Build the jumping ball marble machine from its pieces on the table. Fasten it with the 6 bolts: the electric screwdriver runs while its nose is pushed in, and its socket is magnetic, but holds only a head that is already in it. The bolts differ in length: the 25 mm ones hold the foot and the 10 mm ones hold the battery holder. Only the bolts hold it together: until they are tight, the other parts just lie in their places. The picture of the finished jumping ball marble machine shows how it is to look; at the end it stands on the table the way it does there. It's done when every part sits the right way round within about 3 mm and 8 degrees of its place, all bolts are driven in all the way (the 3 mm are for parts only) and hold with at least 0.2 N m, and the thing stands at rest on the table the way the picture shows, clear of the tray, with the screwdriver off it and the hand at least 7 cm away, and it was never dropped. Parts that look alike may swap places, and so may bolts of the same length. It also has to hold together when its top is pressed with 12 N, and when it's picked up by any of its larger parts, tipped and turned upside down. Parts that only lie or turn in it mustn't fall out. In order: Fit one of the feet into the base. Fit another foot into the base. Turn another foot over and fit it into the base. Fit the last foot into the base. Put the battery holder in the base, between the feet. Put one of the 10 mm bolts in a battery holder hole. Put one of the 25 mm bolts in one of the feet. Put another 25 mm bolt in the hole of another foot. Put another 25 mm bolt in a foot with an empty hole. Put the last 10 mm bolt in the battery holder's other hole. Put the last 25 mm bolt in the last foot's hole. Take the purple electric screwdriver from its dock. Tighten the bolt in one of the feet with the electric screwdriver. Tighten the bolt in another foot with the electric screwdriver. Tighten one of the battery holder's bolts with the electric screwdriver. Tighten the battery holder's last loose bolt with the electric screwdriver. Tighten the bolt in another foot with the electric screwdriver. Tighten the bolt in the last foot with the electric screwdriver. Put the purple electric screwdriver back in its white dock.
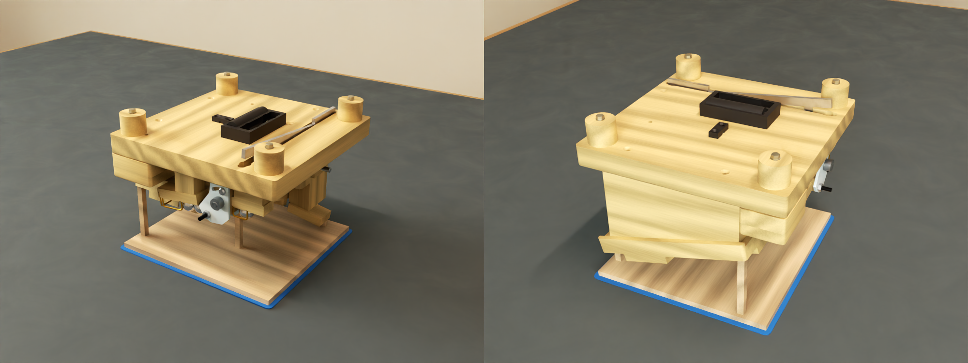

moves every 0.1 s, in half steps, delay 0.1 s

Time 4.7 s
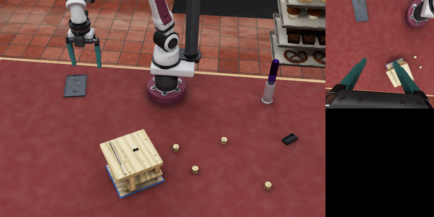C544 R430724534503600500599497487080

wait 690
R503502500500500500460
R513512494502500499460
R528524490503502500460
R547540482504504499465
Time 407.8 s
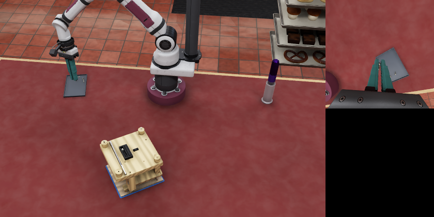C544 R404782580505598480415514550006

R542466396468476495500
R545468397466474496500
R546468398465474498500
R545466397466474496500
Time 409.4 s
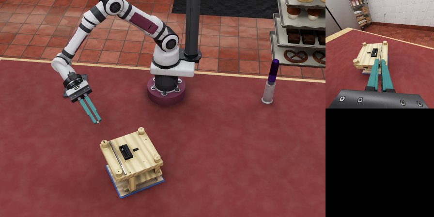C544 R443755493552546428415522452006

R548484407469478497500
R548490404469478497500
R547498403472480497500
R541506405475482497500
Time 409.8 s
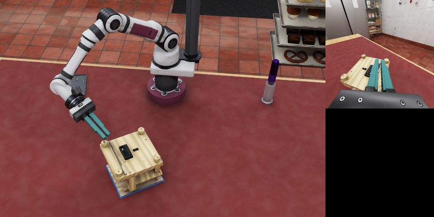C544 R453752473566529431426511434006

R536518417476484499500
R526534440480488498500
R517542463486494499500
R507536484492498499500
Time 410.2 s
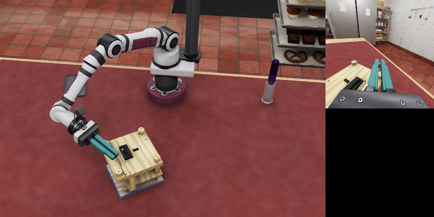C544 R460756455576518437436500423006

R501524494
R497512500
hold
hold
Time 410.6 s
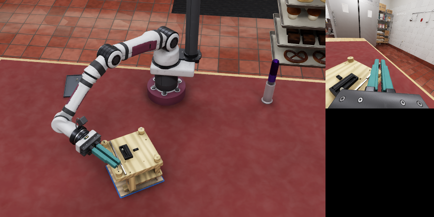C544 R461762453577515438437498422006

hold
hold
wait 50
R503502500
hold
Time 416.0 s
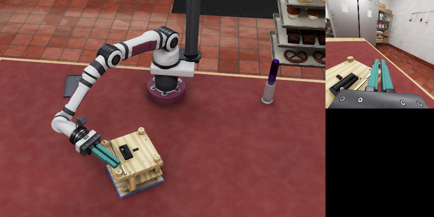C544 R461762453576515437437498423006

R503502500502500499500
R501502502
R501502502
hold
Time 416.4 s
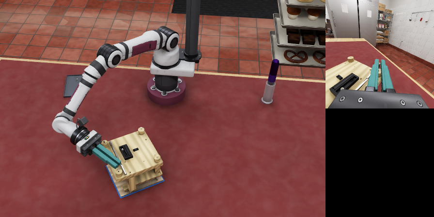C544 R462763454576515437437499423006

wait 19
R500500500497500500500
R500502500
R500502500498500501500
R500502500
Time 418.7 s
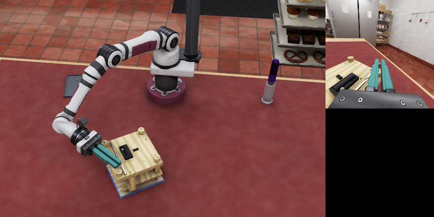C544 R462763454576514437437498423006

R500502500
R500504500
R500504500
R500506500
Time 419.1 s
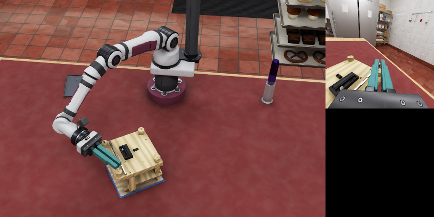C544 R462763454576514437437497423006

R500510500
R500512500
R500510500
R500510500500500503500
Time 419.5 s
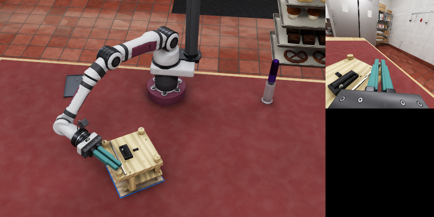C544 R462765454576514437437497423006

R500510500
R500508500500500503500
R500504500
R500502500500500503500
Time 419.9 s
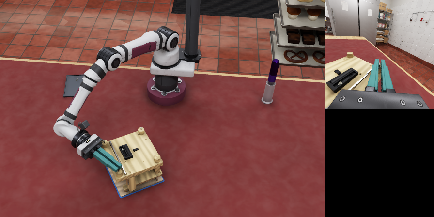C544 R462767454576515437437496423006

R500504500
R500504500
hold
R500502500
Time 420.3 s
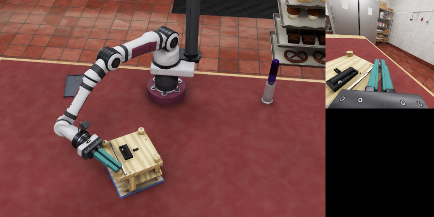C544 R462768454576516437437495423006

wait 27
R500502500500500500505
hold
hold
hold
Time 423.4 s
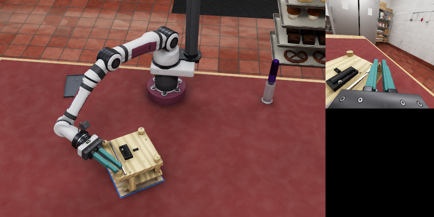C544 R462768454576516437437495423011

hold
hold
hold
hold
